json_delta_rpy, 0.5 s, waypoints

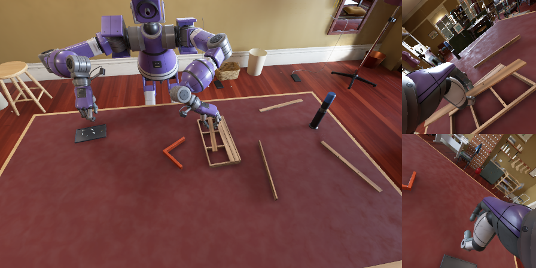R 511 -277 175, -1 -1 -100, 100 0 -1, 16, tips 17 25 106, 17 68 108, 7 43 74, -10 40 66. L 582 232 116, -1 16 -99, -9 -98 -16, 15, tips 15 -32 124, 24 -62 125, 6 -62 125, -10 -44 56. Base. Camera 1247 61 789, -67 13 -73, 17 99 2

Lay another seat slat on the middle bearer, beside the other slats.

{"right": {"position": {"x": 0.0, "y": 0.7, "z": -0.3}, "rotation": {"roll": 0.1, "pitch": 0.0, "yaw": 0.0}, "thumb": {"thumb_x": 0.6, "thumb_y": 0.1, "thumb_z": 1.0}, "index": {"index_x": 1.0, "index_y": -0.5, "index_z": -0.1}, "middle": {"middle_x": 0.0, "middle_y": 0.0, "middle_z": 0.1}, "ring": {"ring_x": 0.0, "ring_y": 0.0, "ring_z": 0.1}}, "left": {"position": {"x": 6.9, "y": 35.5, "z": -45.3}, "rotation": {"roll": 15.8, "pitch": -2.3, "yaw": 5.7}, "grip": 0.00, "thumb": {"thumb_x": 2.0, "thumb_y": -18.0, "thumb_z": -6.0}, "index": {"index_x": -2.2, "index_y": 10.1, "index_z": -3.7}, "middle": {"middle_x": 0.2, "middle_y": 7.0, "middle_z": -2.8}, "ring": {"ring_x": 0.0, "ring_y": -0.1, "ring_z": 0.0}}, "base": {"forward": -0.1, "left": -0.3, "turn_left": 0.0}}
